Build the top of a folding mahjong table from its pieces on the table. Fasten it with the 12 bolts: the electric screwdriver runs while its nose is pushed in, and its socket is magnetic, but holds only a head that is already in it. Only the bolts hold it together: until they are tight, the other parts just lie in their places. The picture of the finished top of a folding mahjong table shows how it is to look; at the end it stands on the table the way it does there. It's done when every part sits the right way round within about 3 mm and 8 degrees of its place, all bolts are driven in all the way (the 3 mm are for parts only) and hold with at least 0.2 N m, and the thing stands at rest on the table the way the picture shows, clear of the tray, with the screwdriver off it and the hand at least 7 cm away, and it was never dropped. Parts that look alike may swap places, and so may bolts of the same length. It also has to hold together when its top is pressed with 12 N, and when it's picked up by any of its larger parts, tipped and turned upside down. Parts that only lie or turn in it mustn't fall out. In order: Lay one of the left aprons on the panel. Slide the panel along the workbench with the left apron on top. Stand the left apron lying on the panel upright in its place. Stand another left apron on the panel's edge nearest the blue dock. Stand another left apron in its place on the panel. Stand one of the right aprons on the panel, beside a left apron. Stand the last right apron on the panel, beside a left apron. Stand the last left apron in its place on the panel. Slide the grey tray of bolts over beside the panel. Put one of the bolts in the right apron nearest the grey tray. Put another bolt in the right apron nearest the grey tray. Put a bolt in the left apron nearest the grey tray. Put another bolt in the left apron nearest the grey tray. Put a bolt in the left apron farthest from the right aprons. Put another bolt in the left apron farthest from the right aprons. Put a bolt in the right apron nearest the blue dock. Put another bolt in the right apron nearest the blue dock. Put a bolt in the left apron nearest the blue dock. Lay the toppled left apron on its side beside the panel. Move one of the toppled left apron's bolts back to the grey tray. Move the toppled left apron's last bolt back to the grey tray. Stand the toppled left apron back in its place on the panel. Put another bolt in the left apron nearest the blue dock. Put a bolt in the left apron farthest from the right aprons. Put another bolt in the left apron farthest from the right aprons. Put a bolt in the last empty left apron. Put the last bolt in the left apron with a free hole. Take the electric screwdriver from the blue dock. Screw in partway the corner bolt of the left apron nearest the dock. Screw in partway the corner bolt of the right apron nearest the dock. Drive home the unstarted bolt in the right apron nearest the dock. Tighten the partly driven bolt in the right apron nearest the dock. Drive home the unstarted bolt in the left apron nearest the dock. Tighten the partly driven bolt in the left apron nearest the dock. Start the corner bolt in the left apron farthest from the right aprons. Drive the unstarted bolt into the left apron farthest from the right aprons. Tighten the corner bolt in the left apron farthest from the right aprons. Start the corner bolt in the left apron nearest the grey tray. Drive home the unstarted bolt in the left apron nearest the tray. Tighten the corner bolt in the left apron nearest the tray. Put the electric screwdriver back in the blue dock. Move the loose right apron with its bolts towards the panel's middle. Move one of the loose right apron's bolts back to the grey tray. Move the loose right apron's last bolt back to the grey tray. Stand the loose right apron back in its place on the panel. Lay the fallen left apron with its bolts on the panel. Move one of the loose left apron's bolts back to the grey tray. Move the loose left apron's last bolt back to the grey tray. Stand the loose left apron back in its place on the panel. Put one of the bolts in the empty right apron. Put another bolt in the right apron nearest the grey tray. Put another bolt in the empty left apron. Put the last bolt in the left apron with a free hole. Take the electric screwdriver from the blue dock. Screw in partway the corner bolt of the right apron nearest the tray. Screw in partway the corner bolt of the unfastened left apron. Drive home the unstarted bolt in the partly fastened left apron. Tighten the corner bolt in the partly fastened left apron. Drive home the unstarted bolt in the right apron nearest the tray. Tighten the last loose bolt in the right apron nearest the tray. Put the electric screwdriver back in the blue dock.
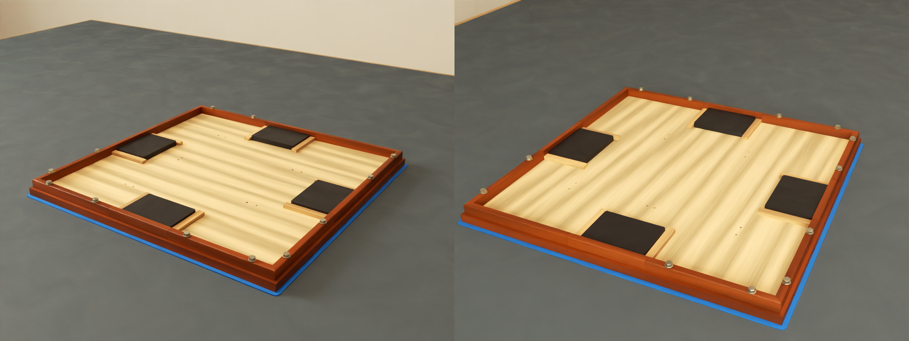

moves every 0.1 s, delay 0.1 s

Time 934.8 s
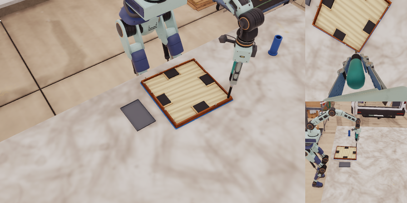C551 R584735471499600500521500598035e537636540

hold
hold
hold
hold
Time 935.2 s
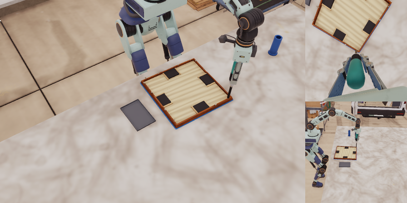C551 R584735471500600500521500598035e536636540

R500500500
R500503500
R500505500
R500506500
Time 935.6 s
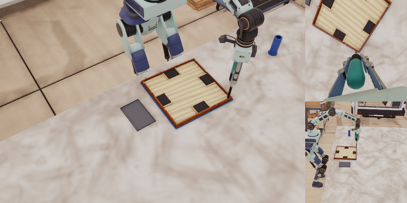C551 R584735471500600500521500598035e537637539

hold
R500505500
hold
hold
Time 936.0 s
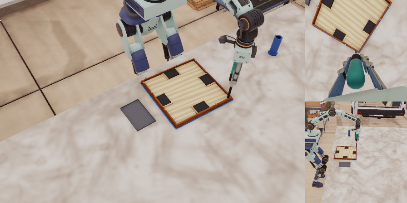C551 R584736471499600500521500598035e537637539

hold
hold
hold
hold
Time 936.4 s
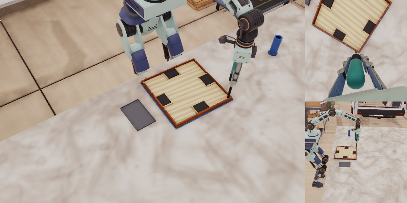C551 R584736471499600500521500598035e537637539

hold
hold
hold
hold
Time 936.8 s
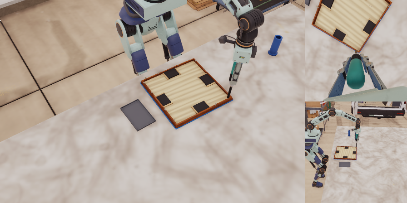C551 R584736471499600500521500598035e537637539

hold
hold
hold
hold
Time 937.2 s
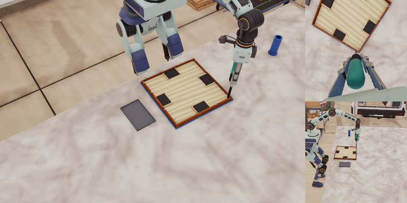C551 R584736471499600500521500598035e537637539

hold
hold
hold
hold
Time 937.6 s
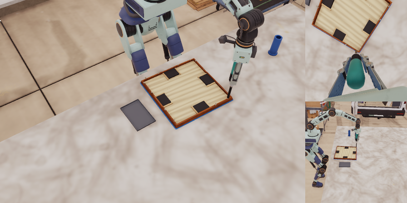C551 R584736471499600500521500598035e537637539

hold
hold
hold
R500505500
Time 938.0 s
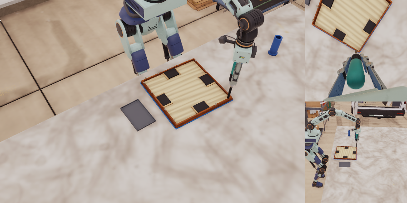C551 R584736471499600500521500598035e537637539

hold
hold
hold
R500504501
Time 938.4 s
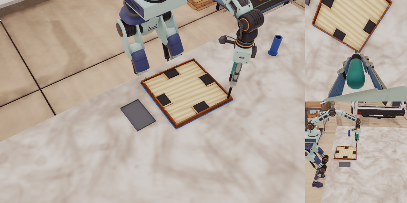C551 R584736471499600500521500598035e537637539

hold
hold
hold
R500502500
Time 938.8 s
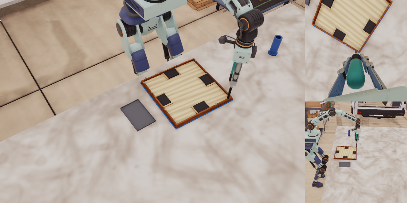C551 R584736471499600500521500598035e537637539

R500500500
R500500500
R500498501
R500481501
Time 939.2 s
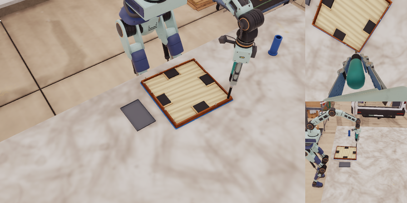C551 R584736471499600500521500598035e537637540

R500461501
R500463500
hold
hold
